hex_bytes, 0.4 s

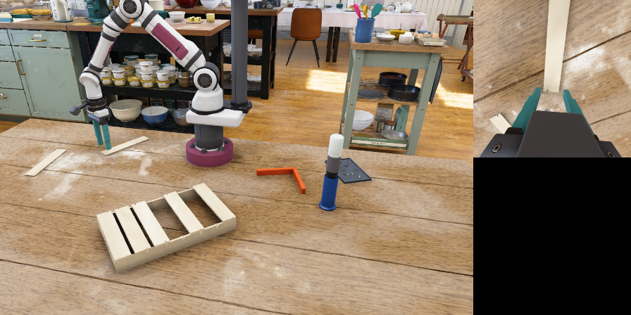R -480 575 1182, 0 100 0, 74 0 -68, 46. Camera 1376, 0 47 88, 100 0 0

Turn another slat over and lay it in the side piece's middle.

7E57F091C8008008006D6
